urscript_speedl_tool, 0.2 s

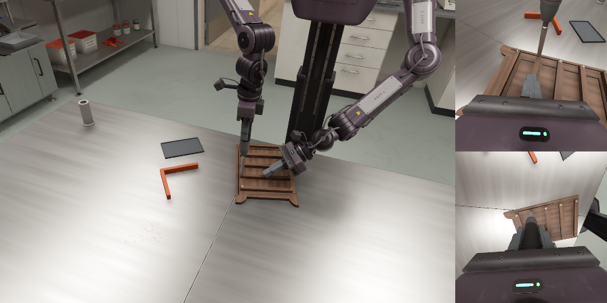R 76 539 811, -1 100 1, 17 -1 99, 31. L 162 696 809, -81 56 -15, -18 0 98, 0. Base. Camera 1490, 3 60 80, 100 -4 0

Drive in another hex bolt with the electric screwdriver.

speedl(in_tool([-0.004, 0.003, -0.002, 0.00, 0.00, 0.00]), a=5) # right
rq_move(255) # right
speedl(in_tool([0.000, 0.000, 0.000, 0.00, 0.00, 0.00]), a=5) # left
rq_move(255) # left
set_base([0.000, 0.000, 0.00])
